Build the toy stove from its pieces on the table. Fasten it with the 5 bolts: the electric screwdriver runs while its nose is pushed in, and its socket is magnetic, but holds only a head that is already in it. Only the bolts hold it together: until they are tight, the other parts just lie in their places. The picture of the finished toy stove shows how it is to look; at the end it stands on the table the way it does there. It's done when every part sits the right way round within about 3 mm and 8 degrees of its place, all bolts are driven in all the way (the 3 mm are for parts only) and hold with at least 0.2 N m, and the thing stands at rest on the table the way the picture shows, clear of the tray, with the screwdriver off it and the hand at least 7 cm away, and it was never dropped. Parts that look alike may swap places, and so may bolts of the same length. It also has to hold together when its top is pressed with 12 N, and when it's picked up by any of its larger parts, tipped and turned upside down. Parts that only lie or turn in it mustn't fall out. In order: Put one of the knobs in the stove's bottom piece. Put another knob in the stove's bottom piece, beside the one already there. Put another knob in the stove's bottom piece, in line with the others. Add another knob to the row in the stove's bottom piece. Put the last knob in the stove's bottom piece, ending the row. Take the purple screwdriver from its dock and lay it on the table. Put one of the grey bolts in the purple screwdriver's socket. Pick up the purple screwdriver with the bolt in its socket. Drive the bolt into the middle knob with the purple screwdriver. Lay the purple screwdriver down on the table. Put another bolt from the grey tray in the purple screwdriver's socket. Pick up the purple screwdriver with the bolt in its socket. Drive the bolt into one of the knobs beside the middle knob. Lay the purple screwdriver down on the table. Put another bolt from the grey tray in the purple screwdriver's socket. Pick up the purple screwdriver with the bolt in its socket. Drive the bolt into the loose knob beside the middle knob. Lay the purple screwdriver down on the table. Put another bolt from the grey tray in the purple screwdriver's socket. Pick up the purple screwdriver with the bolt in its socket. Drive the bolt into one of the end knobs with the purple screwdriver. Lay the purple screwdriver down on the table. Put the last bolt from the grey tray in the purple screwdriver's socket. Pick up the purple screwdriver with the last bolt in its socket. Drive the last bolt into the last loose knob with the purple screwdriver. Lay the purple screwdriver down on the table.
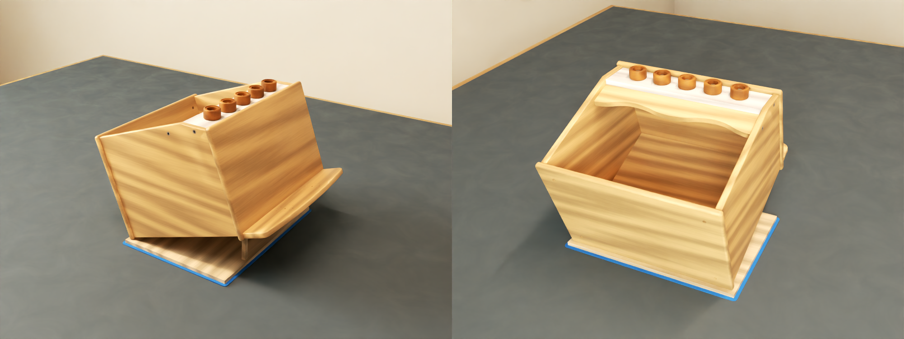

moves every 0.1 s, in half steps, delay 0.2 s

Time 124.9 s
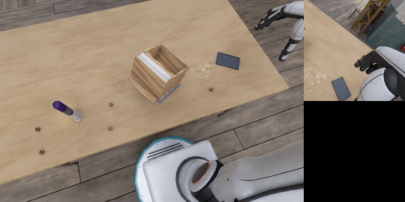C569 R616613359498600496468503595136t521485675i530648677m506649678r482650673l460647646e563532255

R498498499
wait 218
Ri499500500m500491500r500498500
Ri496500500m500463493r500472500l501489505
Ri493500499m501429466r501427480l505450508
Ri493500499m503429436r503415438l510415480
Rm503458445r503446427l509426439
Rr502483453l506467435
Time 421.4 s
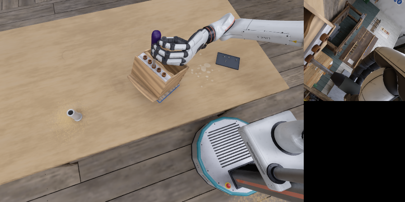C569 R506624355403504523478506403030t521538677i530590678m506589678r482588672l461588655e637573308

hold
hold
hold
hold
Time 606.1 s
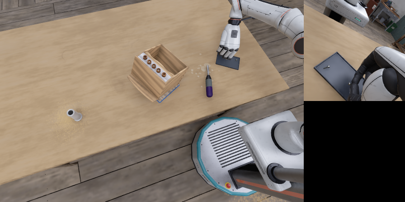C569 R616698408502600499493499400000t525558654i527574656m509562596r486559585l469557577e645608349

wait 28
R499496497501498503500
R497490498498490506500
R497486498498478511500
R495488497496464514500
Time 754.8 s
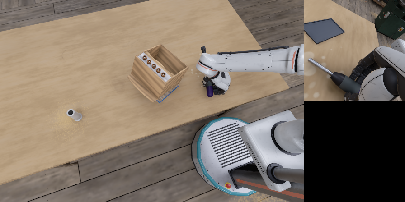C569 R583697353489599508599510502029t522541676i530592678m506592677r482590672l461589655e628574300

hold
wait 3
R503498499t500518495i499489497m500496499r501498499
Rt500504499i500497499m500499500r500499500
Rt500499500i500501500m500501500r500501500l500501500
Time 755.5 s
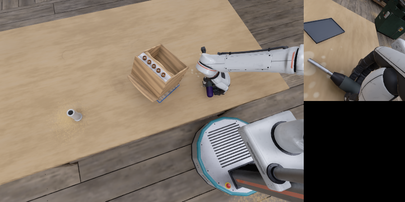C569 R583697353489599508599511502029t522541676i530592678m506592677r482591672l461589655e628574300

Rt500499500i500502500m500502500r500501500l500502500
Rt500499500i500502500m500502500r500502500l500503500
Rt500498500i500502500m500503500r500503500l500503500
Rt500494500i500505500m500505500r500507500l500508500
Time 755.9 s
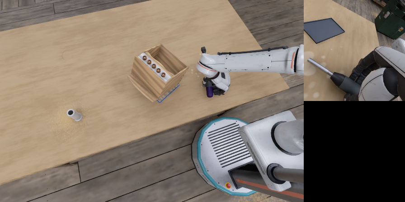C569 R584697353489599508599511502033t522538677i530593678m506593678r482592673l461590655e628574300

Rt500495500l500511500
Rt500498500
hold
Rt500498500i500503500m500503500r500503500l500503500
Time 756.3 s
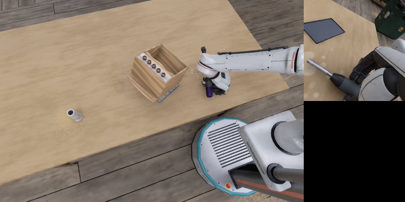C569 R584697353489599508599511502043t522534677i530598678m506598678r482599673l461599655e628574300

R500496500t500497500r500503500l500503500
R500492500m500503500r500503500
R503486499t500496500i500504500m500504500r500504500l500504500
R503480499
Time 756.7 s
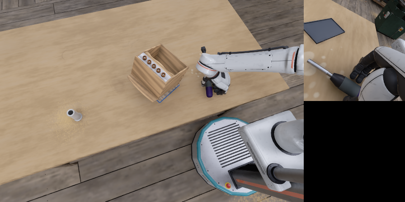C569 R583696353489599508599511502048t521532677i530601678m506601678r482602673l461605655e628574300

R503470499
R501460498
R503454499
R504456498
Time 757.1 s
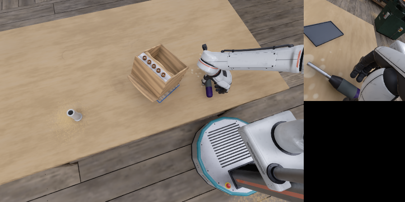C569 R583691353489599508599511502055t521528677i530605678m506605678r482606673l461609655e630573299

R510458492
R517466485
R520476484
R516486486
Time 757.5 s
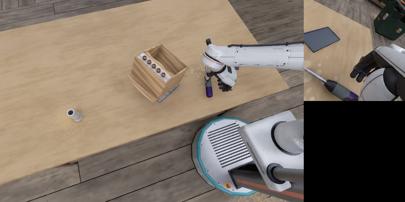C569 R585682352489599508599511502055t521528677i530605678m506605678r482606673l461609655e634570296

R510494492
hold
hold
hold
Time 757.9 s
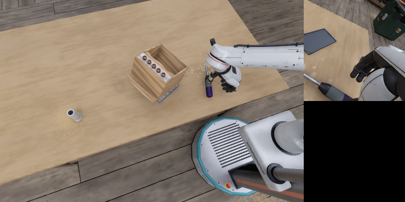C569 R587680349489599508599511502055t521528677i530605678m506605678r482606673l461609655e638568294

hold
hold
hold
hold
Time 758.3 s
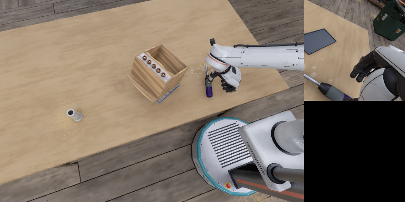C569 R587680349489599508599511502055t521528677i530605678m506605678r482606673l461609655e638568294

hold
hold
hold
hold
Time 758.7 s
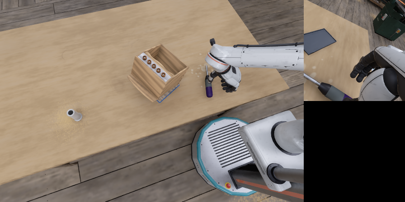C569 R587680349489599508599511502055t521528677i530605678m506605678r482606673l461609655e638568294

done
